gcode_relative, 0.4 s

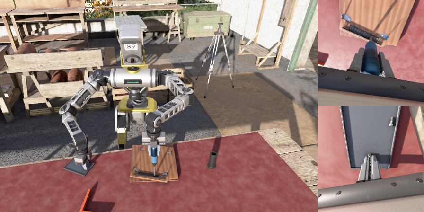R 499 -251 15, 0 0 -100, -99 12 0, 2. L 562 144 188, 0 1 -100, -2 100 1, 32. Base. Camera 1407 168 1005, -85 0 -53, 0 100 0

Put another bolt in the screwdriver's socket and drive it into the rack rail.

T1 G91 G1 X0.0 Y-0.1 Z17.6 A0.0 B0.0 C0.0 S0.0
T2 G91 G1 X-1.1 Y1.2 Z-0.9 A0.0 B0.0 C0.0 S22.4
